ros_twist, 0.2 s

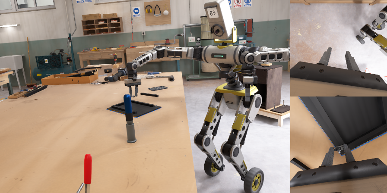R 535 -423 59, 5 0 -100, 98 -21 5, 32. L 354 353 124, -1 0 -100, -85 -53 1, 45. Base. Camera 1554 1046 521, -59 -77 -26, -78 62 -8

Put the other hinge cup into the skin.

right_twist: {linear: {x: -0.011, y: -0.029, z: -0.002}, angular: {x: 0.06, y: 0.05, z: -1.49}}
right_gripper: {position: 0.026}
left_twist: {linear: {x: 0.000, y: 0.000, z: 0.000}, angular: {x: 0.00, y: 0.00, z: 0.00}}
left_gripper: {position: 0.045}
cmd_vel: {linear: {x: 0.000, y: 0.000}, angular: {z: 0.00}}
